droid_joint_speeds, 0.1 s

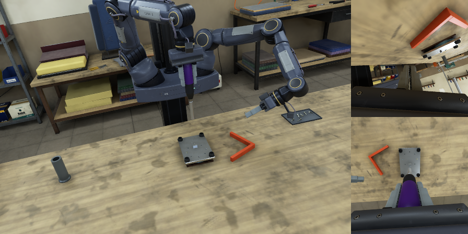R joints -17 44 15 64 -29 83 35, 547 -41 323, 1 0 -100, 0 -100 0, 32. L joints 41 68 35 64 -5 82 30, 499 221 93, -30 -79 -53, 75 -54 39, 3. Torso joints 537. Base. Camera 1398 -246 688, -85 14 -50, 23 97 -12

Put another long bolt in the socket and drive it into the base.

[-0.22, 0.06, 0.01, 0.02, 0.02, -0.01, 0.24, 1.00, -0.14, 0.18, -0.01, 0.03, 0.36, 0.03, 0.49, 1.00, 0.000, 0.000, 0.000, 0.00]
